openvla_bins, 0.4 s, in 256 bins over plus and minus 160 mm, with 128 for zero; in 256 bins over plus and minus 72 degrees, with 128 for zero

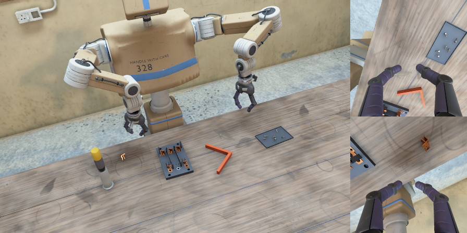R -184 76 1459, -3 60 80, -97 -20 11, 28, tips 0 -22 146, 0 22 147. L 328 -42 1460, 12 79 61, 72 35 -60, 32, tips 0 24 146, 0 -24 147. Base. Camera 1025, -12 -78 -61

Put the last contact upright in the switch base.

95 176 105 146 91 88 57 128 128 128 128 128 128 128 128 128 128 128 128 64 128 128 128 128 128 128 128 128 128
